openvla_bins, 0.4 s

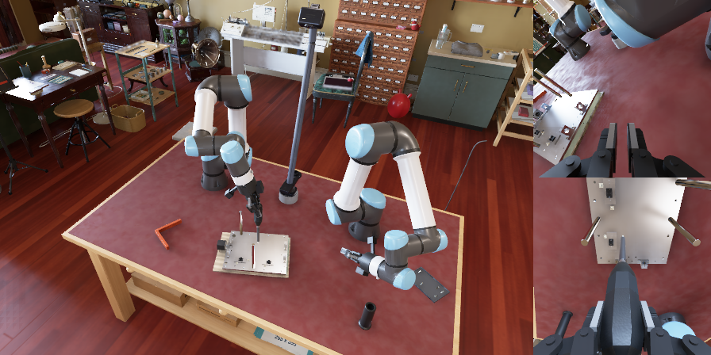R -34 122 1395, 32 77 55, 9 -60 79, 32. L 329 305 1457, -52 -15 84, 79 28 54, 10. Camera 1252, 2 -79 -61

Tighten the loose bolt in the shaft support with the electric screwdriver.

61 145 134 128 128 128 66 174 139 124 77 121 150 28
